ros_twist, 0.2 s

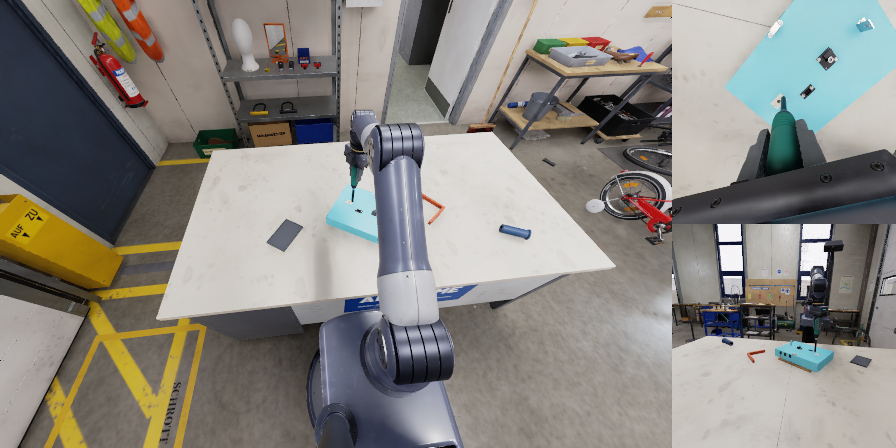R 686 -2 230, -2 4 -100, -87 -49 0, 31. Base. Head -6 54. Camera 15 146 843, 58 -6 -81, -10 -99 0

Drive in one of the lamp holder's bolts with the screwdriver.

twist: {linear: {x: 0.002, y: 0.002, z: -0.006}, angular: {x: 0.00, y: 0.00, z: 0.00}}
gripper: {position: 0.021}
cmd_vel: {linear: {x: 0.000, y: 0.000}, angular: {z: 0.00}}
head: {pan: 0.00, tilt: 0.00}
